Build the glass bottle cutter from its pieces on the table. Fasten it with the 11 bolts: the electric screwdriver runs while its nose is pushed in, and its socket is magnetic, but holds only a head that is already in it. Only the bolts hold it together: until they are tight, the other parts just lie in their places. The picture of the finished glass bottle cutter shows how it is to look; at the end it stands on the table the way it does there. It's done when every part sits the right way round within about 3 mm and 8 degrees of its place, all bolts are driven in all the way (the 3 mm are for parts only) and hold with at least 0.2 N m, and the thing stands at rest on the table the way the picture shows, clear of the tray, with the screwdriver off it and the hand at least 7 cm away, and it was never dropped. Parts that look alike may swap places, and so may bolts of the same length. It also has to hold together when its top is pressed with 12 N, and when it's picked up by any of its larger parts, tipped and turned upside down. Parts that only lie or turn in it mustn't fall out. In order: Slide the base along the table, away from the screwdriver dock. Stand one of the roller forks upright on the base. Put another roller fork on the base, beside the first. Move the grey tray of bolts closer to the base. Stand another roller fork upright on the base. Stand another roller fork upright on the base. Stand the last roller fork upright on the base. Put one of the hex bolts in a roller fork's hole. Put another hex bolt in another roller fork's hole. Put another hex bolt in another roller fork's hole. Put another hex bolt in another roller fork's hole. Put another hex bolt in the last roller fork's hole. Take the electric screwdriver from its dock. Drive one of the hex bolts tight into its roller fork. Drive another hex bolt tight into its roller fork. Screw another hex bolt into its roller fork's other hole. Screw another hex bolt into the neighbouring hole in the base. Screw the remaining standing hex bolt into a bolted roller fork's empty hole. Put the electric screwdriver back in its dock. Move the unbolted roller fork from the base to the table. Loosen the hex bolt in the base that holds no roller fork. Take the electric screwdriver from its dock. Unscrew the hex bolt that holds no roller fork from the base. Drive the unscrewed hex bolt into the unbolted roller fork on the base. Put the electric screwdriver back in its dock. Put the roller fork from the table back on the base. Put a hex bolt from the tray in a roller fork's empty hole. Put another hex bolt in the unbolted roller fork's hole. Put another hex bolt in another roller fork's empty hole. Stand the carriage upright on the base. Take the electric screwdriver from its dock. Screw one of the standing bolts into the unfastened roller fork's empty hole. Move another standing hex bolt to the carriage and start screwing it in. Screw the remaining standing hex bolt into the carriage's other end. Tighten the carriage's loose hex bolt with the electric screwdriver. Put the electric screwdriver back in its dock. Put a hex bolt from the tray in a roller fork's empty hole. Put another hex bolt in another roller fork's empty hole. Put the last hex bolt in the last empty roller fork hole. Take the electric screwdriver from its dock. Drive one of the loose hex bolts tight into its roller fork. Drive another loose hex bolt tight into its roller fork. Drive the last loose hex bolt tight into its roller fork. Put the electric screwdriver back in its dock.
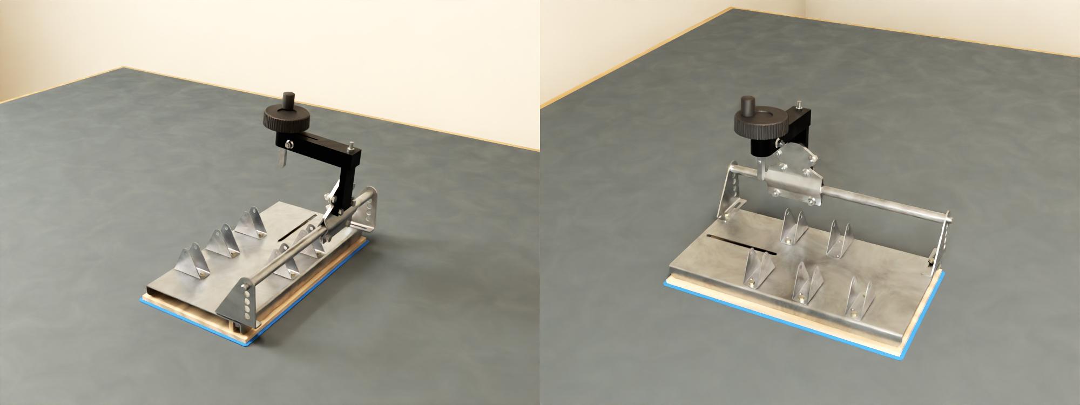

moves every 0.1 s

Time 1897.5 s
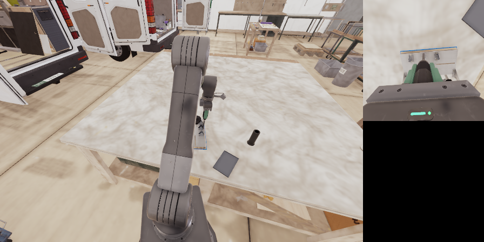C543 R538649420500600500496500400032e506535353

R499500499
hold
R499499499
R500498499
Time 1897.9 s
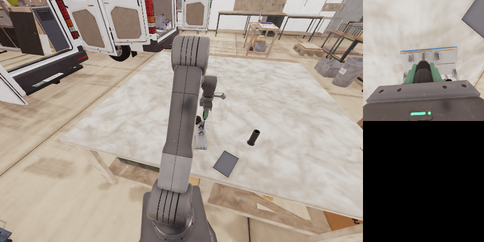C543 R538649420500600500496500400032e506535353

R500497499
R499495499
R499492499
R499489500
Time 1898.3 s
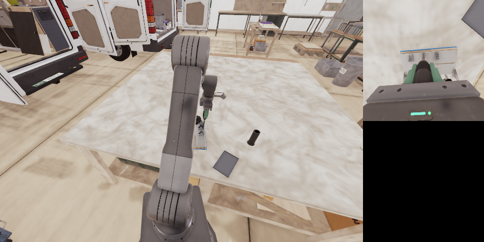C543 R538649420500600500496500400032e506534352

R499489500
R499490500
R499487501
R499481503
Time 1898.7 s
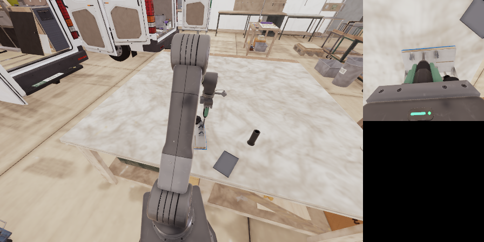C543 R538644420499600500495500400032e505533351

R499478508
R499479515
R498486520
R498497523
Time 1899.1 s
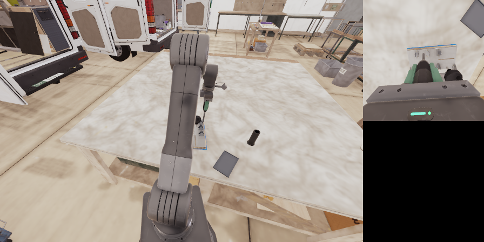C543 R537636427500600500496500400032e505534352

R499506521
R499513515
R498514509
R499510504
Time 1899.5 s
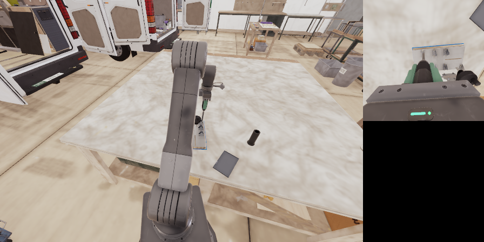C543 R537642434499600500495500400032e505539358

R500504501
hold
hold
R499498499
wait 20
R500499499
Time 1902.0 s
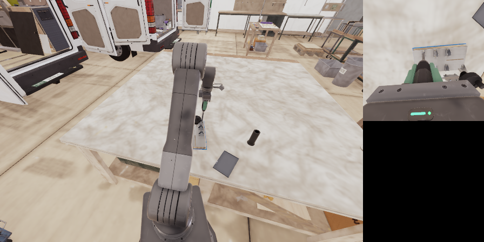C543 R537643434500600500495500400032e506540359

R501501499
R502504499
R502506498
R502507498
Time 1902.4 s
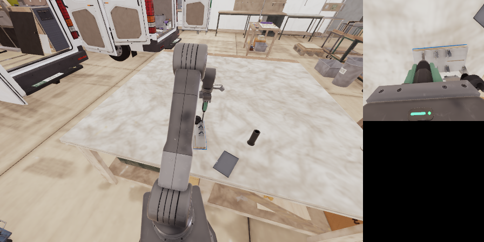C543 R538645434500600500496500400032e506541360

R502505498
R502503498
R501501498
R500500499
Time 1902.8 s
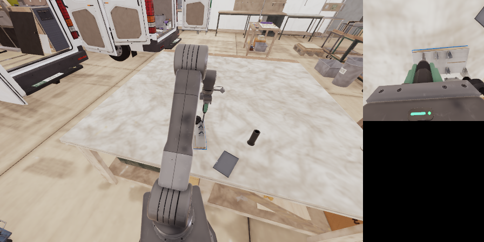C543 R539648434499600500495500400032e507542360

R500500499
R501500498
R502499498
R505500497500500503500
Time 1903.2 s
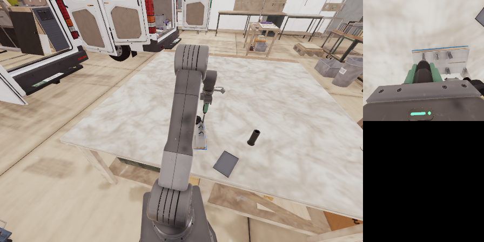C543 R540648434499600500495500400032e507542360

R511501497501500509500
R517502496503500514500
R519503495503500516500
R519504495503500516500
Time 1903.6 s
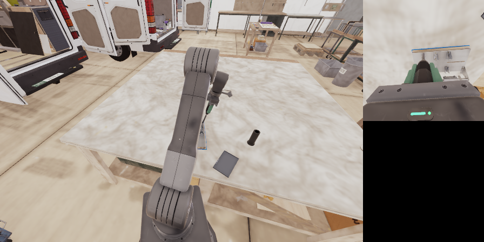C543 R544649433482598504495503400032e517545361

R518505495503500515500
R513504496502500511500
R506502498500500505500
hold
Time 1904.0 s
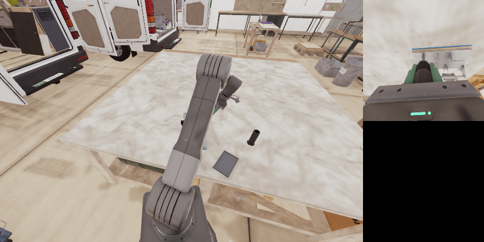C543 R550651432462592508494506400032e526550361

R499499497
hold
R500500496
R500500497
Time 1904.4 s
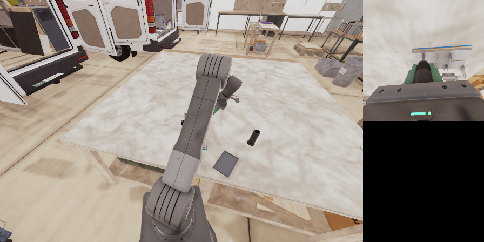C543 R551651431462592508494506400032e526549361

R499500499
R495498501498499495500
R488495502497500488500
R483494502496500483500
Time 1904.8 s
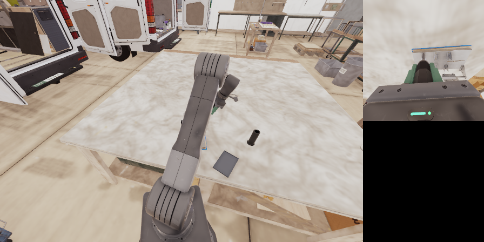C543 R549650432466594507494505400032e522547361

R482494503496500482500
R482496503497500482500
R481497503497500482500
R485498502498500486500
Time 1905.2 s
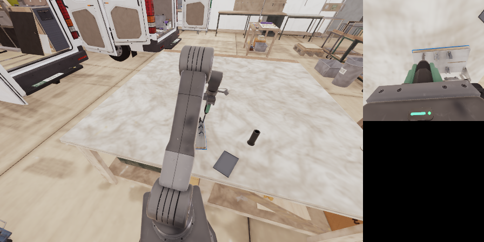C543 R541648434494600501495501400032e510543361

R492499500
hold
R500499498500500500500
hold
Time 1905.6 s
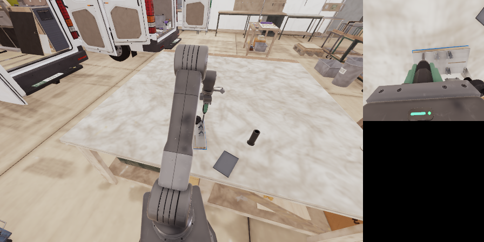C543 R539648434499600500495500400032e507542361

hold
hold
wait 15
R499499498
R499499497
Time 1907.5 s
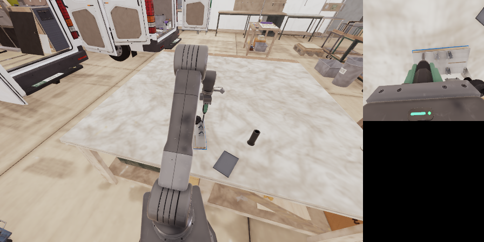C543 R539648434500600501495501400032e507542361

R498500497
R499499497
R501499498
R501500499
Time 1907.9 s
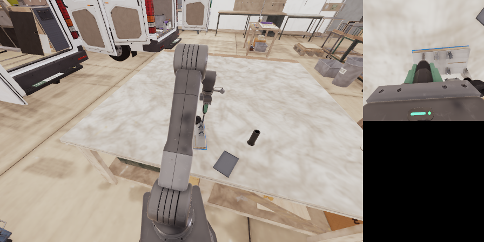C543 R539648434500600501495501400032e507542360

R500500500
R499500500
R498499500
R498499499
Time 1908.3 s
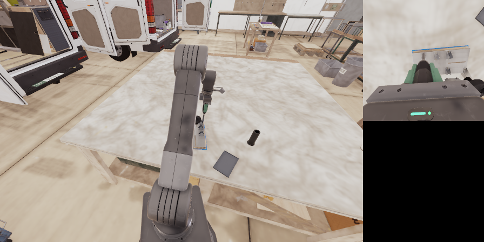C543 R539648434500600500495500400032e507542361

R498499498
R499500498
R499501498
R499503498
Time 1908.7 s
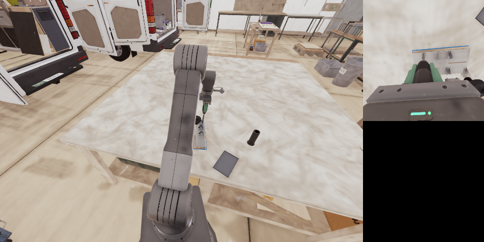C543 R539648434500600501495501400032e507542361

R499504498
R499504498
hold
hold
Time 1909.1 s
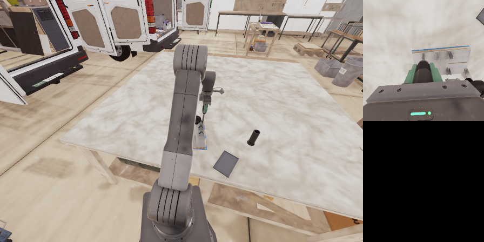C543 R539649434500600501495501400032e507542361

R499503498
hold
hold
hold
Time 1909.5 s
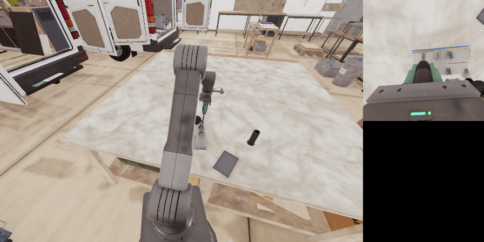C543 R539649434500600501495501400032e507542361

R499502498
R499500498
R499498498
hold
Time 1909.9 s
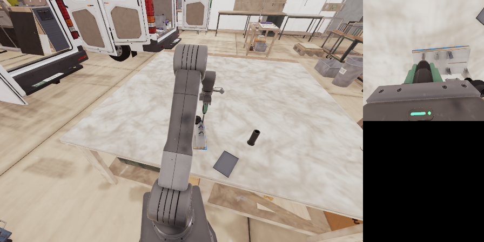C543 R539649434500600501495501400032e506542361

hold
hold
hold
hold
